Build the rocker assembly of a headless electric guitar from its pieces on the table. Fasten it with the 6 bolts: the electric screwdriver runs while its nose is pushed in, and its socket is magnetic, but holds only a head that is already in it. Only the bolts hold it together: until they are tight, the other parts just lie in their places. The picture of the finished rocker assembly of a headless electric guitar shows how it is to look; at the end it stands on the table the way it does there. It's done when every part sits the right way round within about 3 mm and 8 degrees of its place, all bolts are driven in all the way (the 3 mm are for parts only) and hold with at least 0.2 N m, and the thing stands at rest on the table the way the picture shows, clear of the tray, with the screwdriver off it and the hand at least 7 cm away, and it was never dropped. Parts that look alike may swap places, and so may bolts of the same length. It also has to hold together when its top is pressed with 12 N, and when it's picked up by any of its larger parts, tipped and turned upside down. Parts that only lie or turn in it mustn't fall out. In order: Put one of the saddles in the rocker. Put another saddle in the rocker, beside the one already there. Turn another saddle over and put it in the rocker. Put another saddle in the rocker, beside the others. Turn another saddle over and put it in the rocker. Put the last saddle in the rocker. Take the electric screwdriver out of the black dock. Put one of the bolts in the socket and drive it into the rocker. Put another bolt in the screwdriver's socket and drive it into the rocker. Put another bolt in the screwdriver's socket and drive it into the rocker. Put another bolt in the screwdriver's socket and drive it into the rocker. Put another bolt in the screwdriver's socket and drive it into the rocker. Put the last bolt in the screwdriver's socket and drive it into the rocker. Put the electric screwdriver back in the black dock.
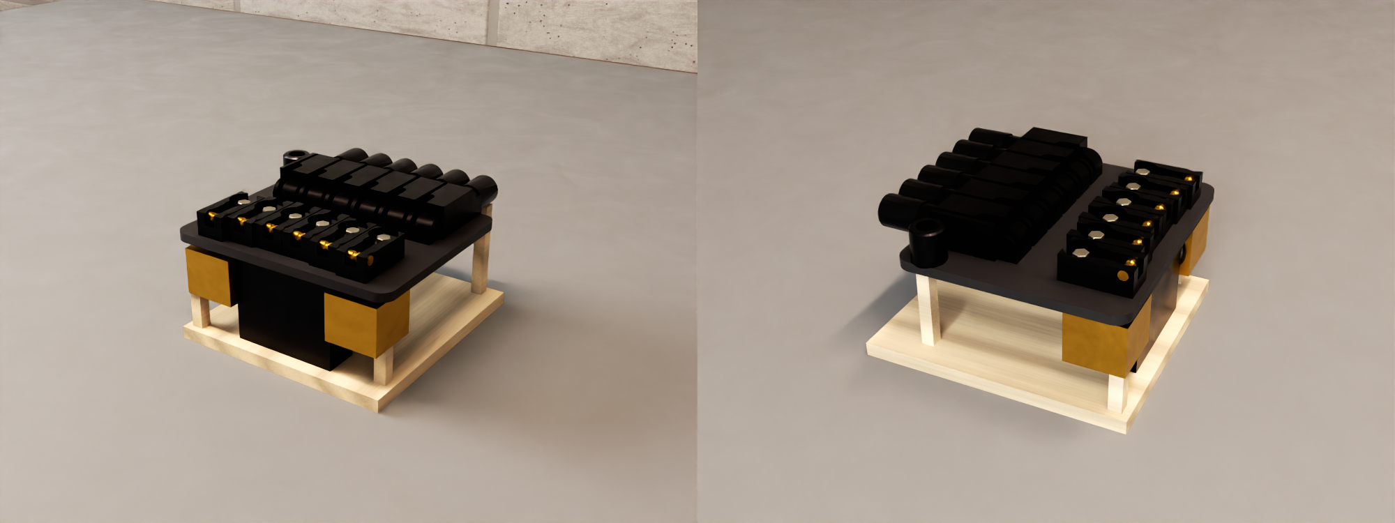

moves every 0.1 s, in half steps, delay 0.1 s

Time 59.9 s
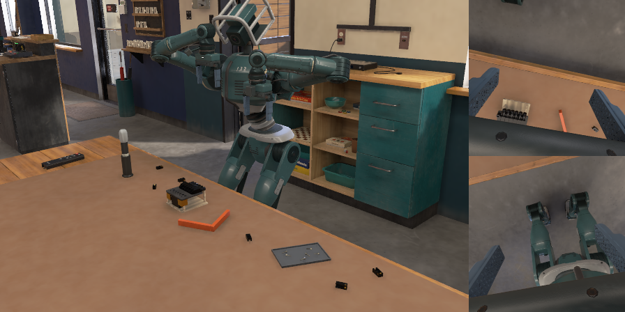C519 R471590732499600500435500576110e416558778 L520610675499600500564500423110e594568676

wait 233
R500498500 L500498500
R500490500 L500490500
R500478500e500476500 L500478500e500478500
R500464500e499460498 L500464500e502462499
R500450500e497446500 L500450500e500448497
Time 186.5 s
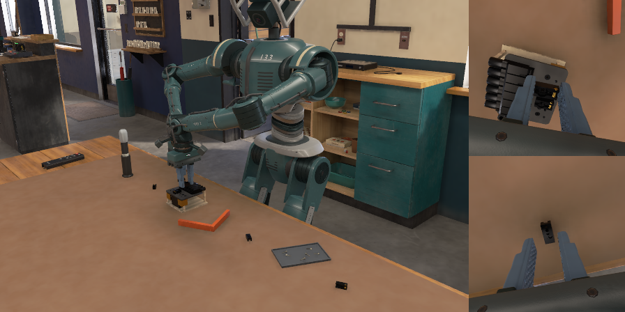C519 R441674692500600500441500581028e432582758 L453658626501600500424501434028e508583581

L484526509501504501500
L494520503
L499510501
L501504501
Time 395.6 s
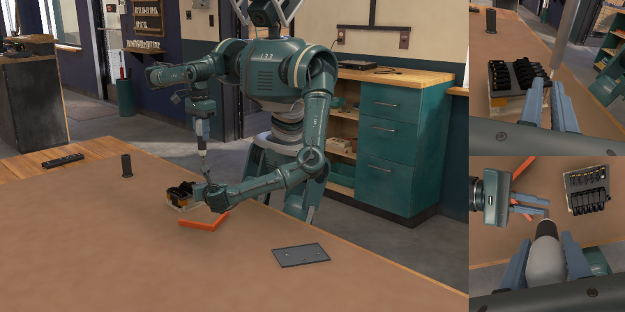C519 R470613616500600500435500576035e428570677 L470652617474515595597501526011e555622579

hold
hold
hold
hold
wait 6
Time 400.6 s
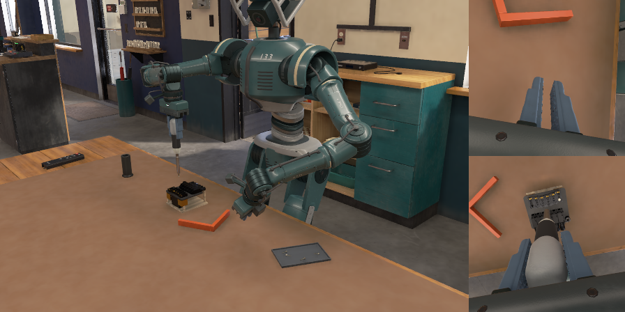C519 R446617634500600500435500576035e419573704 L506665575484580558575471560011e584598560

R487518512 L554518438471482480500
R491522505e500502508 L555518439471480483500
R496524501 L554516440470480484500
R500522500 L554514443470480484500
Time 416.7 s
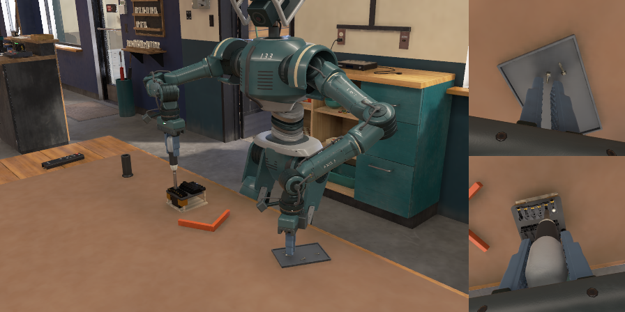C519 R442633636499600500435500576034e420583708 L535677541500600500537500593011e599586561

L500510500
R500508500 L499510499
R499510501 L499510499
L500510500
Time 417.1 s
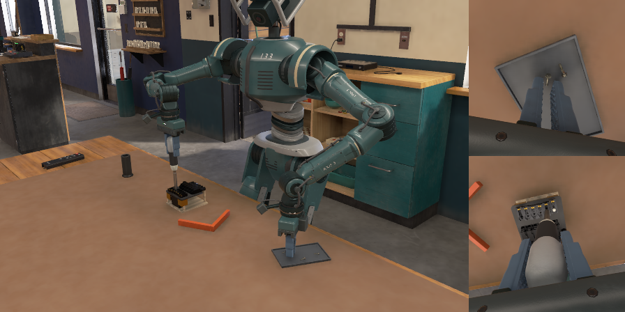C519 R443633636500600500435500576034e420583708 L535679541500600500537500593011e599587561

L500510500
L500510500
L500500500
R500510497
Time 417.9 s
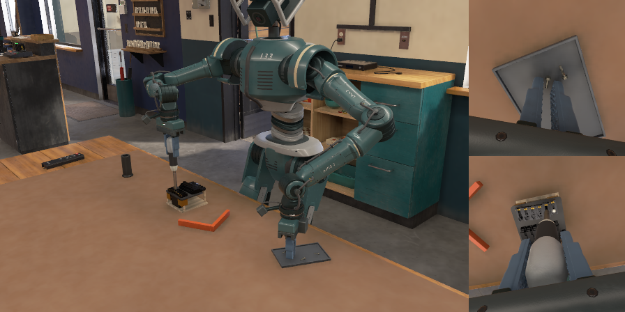C519 R442634636499600499434501575035e420583708 L535680541500600500538500593011e599588561

hold
R499510501
L499500499500500500489
hold
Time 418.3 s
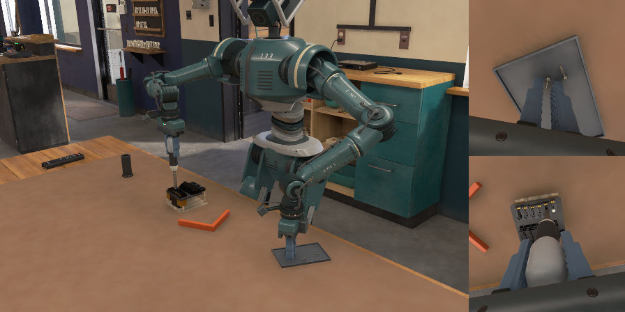C519 R442634636500600500435500576035e420583708 L536680541500600500537500593011e599588561

hold
hold
hold
hold
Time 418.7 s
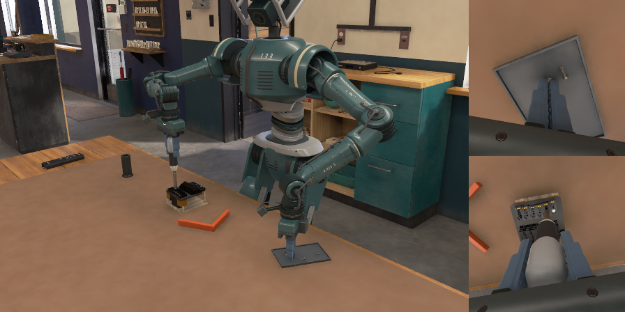C519 R442634636499600500435500576035e420583708 L535680541500600500537500593001e599588561

hold
hold
hold
hold
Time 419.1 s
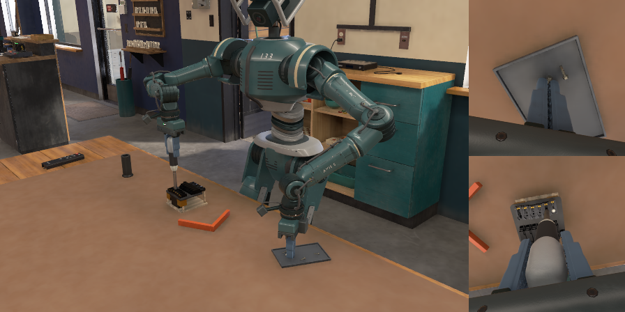C519 R442634636499600500435500576035e420583708 L535680541500600500537500593002e599588561

R500510500
hold
hold
hold
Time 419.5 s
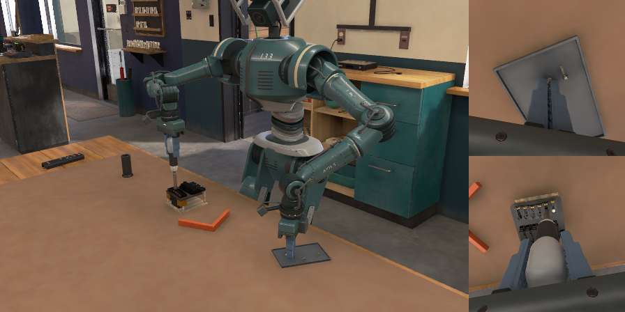C519 R442634636499600500435500576035e420583708 L535680541500600500537500593002e599588561

hold
R501510501
hold
hold
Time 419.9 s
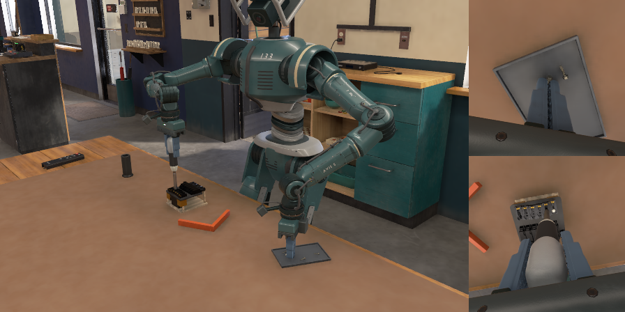C519 R442634636499600500435500576035e420583708 L535680541500600500537500593002e599588561

hold
hold
hold
R500510500
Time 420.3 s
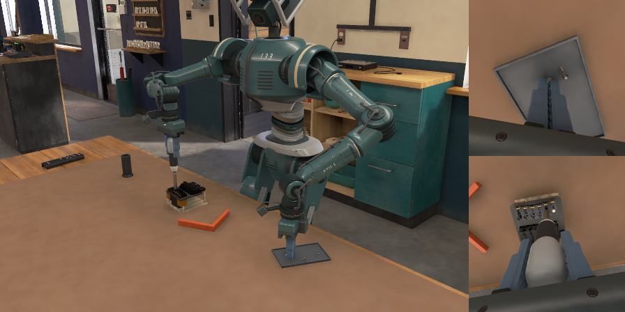C519 R443634636499600500435500576035e420583708 L535680541500600500537500593002e599588561

hold
hold
hold
R501510501
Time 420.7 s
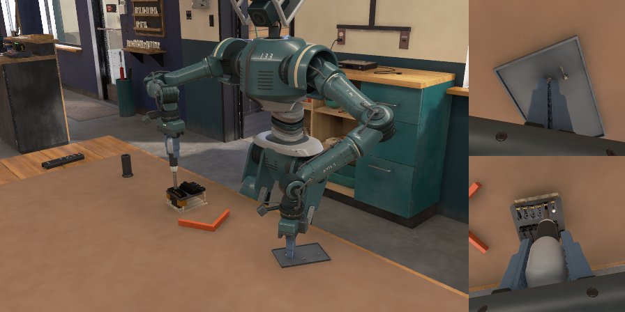C519 R442634636499600500435500576035e420583708 L535680541500600500537500593002e599588561

hold
hold
hold
hold
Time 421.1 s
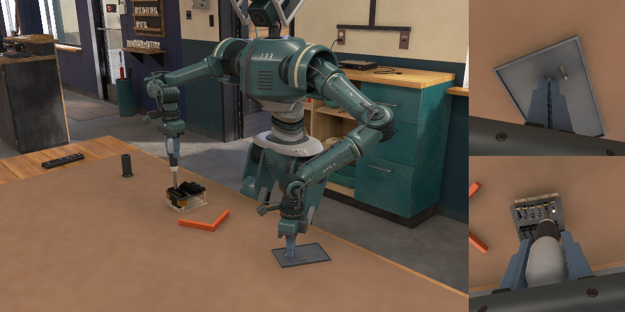C519 R443634636499600500435500576035e420583708 L535680541500600500537500593002e599588561

hold
hold
Re520560504
R500510500
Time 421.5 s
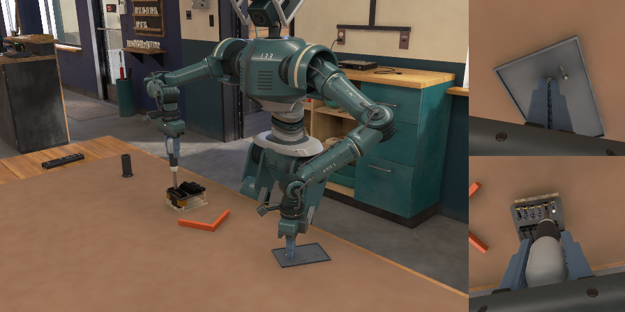C519 R443634636499600500435500576035e420583708 L535680541500600500537500593002e599588561

hold
hold
hold
hold
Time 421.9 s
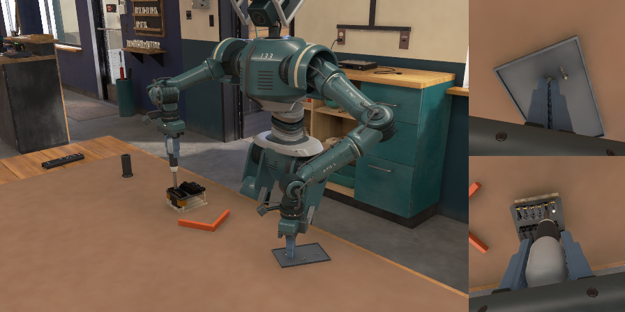C519 R442634636499600500435500576035e423590708 L535680541500600500537500593002e599588561

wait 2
R500506500 L500496500
R500504500 L500490500
R500498500 L496482504503502500500
R500492500 L490476509506504500500
R500484500 L478474520511508503500
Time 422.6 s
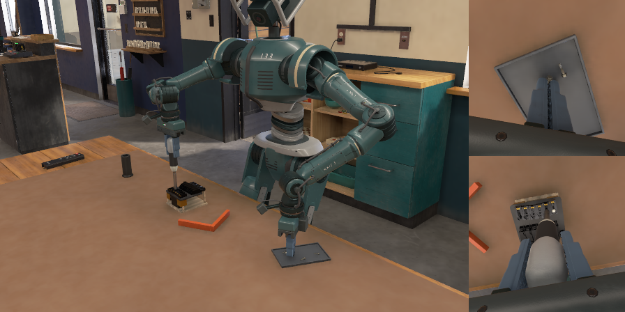C519 R442634636499600500435500576035e423590708 L535678541500600500538500592002e599587561

R500474500 L467474532519512507500
R504466499 L461478546525516510500
R510472496e493478490 L456484553529520511500
R513474491e492468485 L452490557529520511500
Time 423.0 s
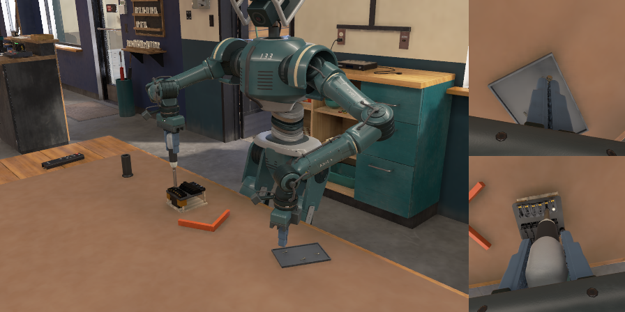C519 R443629636500600500435500576035e422588707 L529673548496599513546490588002e598587560

R519478485 L448490555531520513500
R524480481e497476473 L448488555530520516500
R527482479e497470470 L448486555529520517500
R527480479 L449486557527518518500
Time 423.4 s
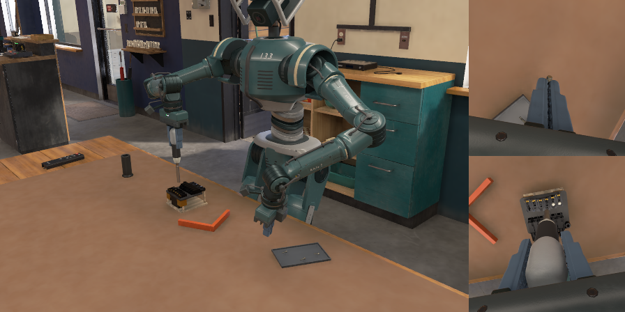C519 R447625633500600500435500576035e421583703 L518670560491593535560477577002e592592560

R528480480 L449488557527518518500
R526480482e504488469 L450488558527516518500
R528480480e502478469 L449484557527516518500
R528480477e502468469 L449480557527516521500e466528507
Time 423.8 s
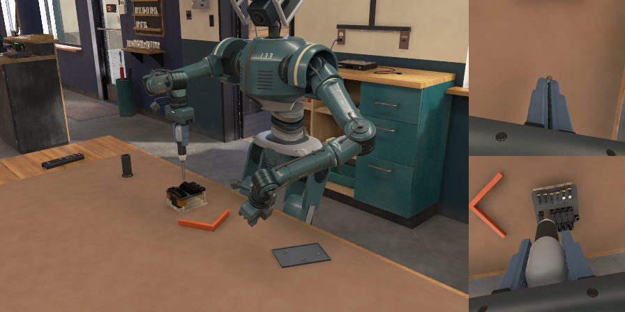C519 R452621629500600500435500576035e422579696 L508667572485582555573472562002e586598561

R528482477 L450476556529516523500
R527482479 L451478553527514524500
R526484482 L450484556526514523500
R526482482e509486471 L448482555527512524500
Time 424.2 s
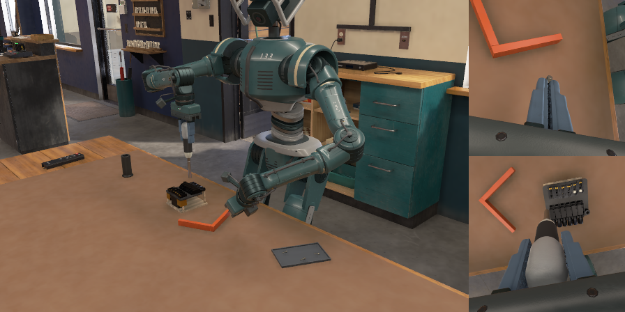C519 R458617624500600500435500576035e423575690 L497662584480567572584473548002e578604563

R526482482 L446480554526512525500
R528482480e510478472 L449480551526510525500
R528482477e510466472 L452482551526508525500
R527484479 L452486551525508528500
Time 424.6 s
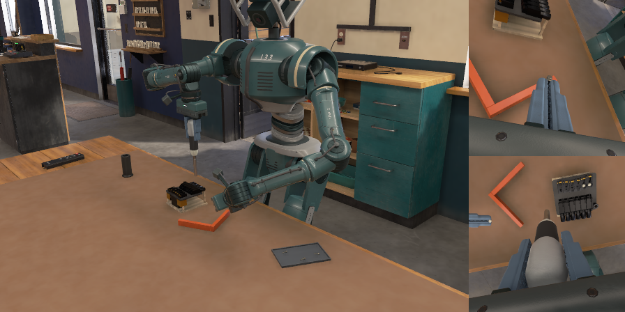C519 R464614620500600500435500576035e425572683 L486658595477548585592481535002e569612567

R525486483 L449488554525508528500
R520490487 L449484554523506525500
R516496491 L453482553520504522500
R509504495 L464486549516502518500
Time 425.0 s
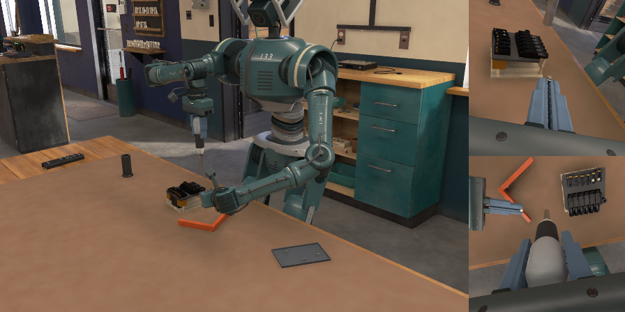C519 R469611616500600500435500576035e427568678 L476655606475526593596494528002e559619574

R503512497 L472492544511500512500
R501512499 L483496532505500506500
R501506499 L492498521
R501502499 L499500511
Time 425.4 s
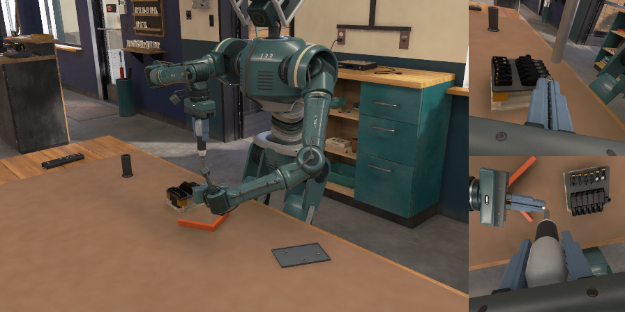C519 R470613616500600500435500576035e428569677 L470653615474516595596501527002e554622580

L501502504
hold
hold
hold
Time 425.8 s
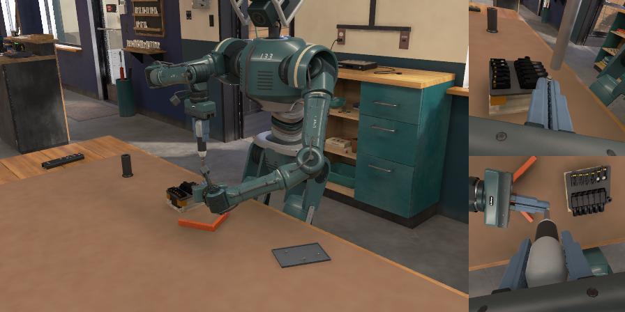C519 R470614615500600500435500576035e428569677 L470653616474516595596501526002e554623580

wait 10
R497504500
R496508501
R496512501
R497514500 L500498500
R500512500
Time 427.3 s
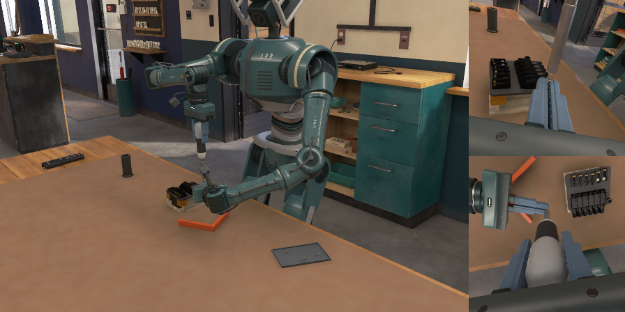C519 R469616616500600500435500576035e428570678 L470653616474516595596501526002e554623580

R500510500e500498500
R501508501
R501510501
R500512500
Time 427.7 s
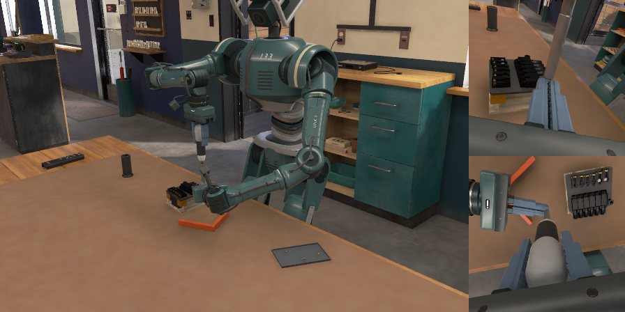C519 R469618615500600500435500576035e428570678 L470653616474516595596501527002e554623580

R500512500
R500512500
hold
R499508501
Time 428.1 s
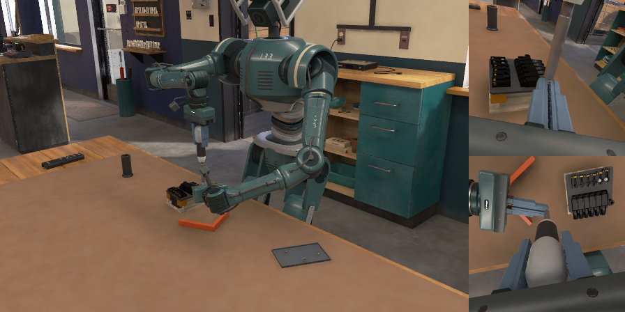C519 R469619615500600500435500576035e428571678 L470653616474517595596501527001e554623580

hold
R499504501
R500502503
R500502503
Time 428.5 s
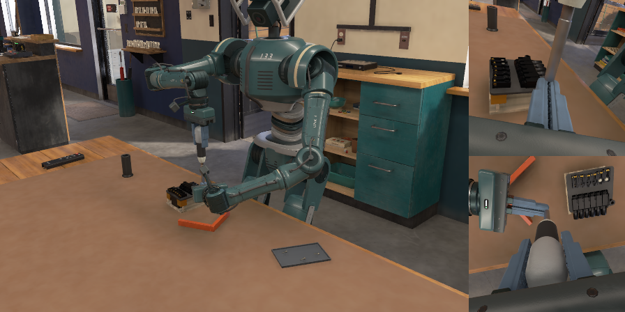C519 R469619615500600500435500576035e428571678 L470653616474516595596501526002e554623580

R500502503
hold
hold
hold
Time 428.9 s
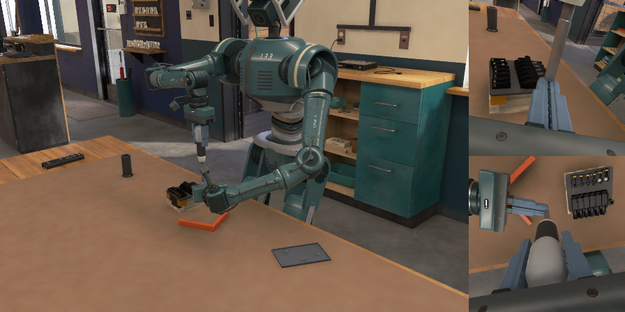C519 R469618616500600500435500576035e428571678 L469653616474516595596501526001e554623580

hold
hold
hold
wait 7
L500498500501500501514
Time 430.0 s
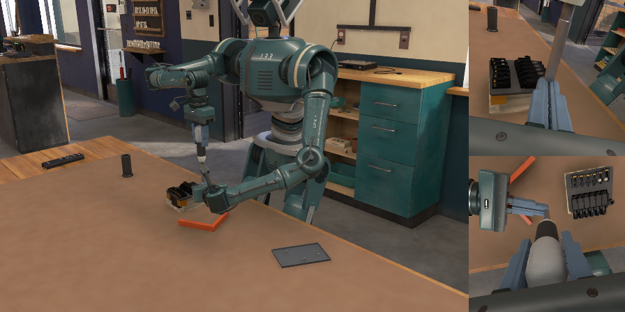C519 R469618616500600499435500576035e428571678 L470653616474516595596501527001e554623580

L500498500501500501510
hold
hold
R503502500
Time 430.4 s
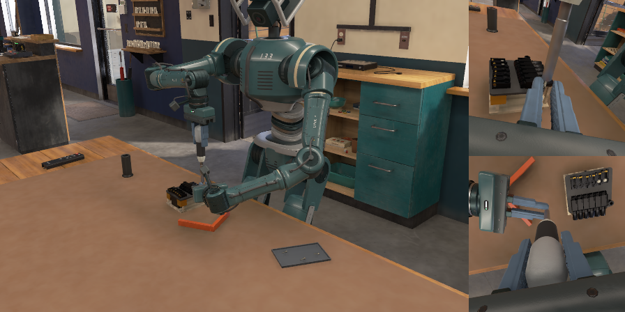C519 R469618616499600499435500576035e428571678 L470653616474516595596501526011e554623580

R500496500
R500490500
R500482500
R500476500
